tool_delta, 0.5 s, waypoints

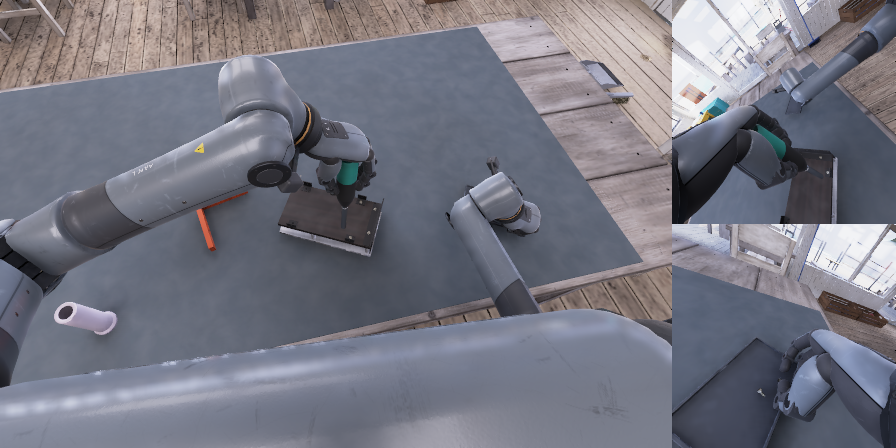R 419 683 359, 5 97 24, 98 0 -18, 3, tips 17 32 108, 25 60 109, 6 44 75, -13 40 66. L 17 435 298, 1 100 -1, -93 1 -38, 25, tips 17 -26 124, 25 -67 125, 6 -68 124, -14 -61 121. Base. Camera 690, 0 89 46, 100 0 0

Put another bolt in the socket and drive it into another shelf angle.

R499501506500500500499t500500500i500501500m500500500r500500500 L500500499500500501485t505462484i498524491m499515493r500500500 B500500500
